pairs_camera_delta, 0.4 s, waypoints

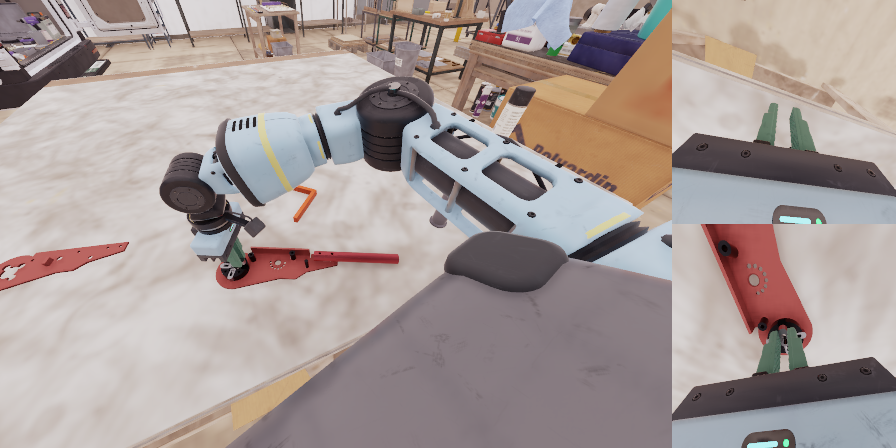R -218 76 496, 0 66 75, -5 75 -66, 12. L -508 364 240, 0 66 75, -86 39 -34, 18. Base. Head -35 49. Camera 484, 0 -65 -76

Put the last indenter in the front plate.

R: position x=+0 y=+5 z=+6 rotation rx=+0.1 ry=-0.4 rz=-0.1 grip=-3 | L: position x=+0 y=+0 z=+0 | base forward=+0 left=+0 turn_left=+0.0 | head pan=+0.1 tilt=+0.0
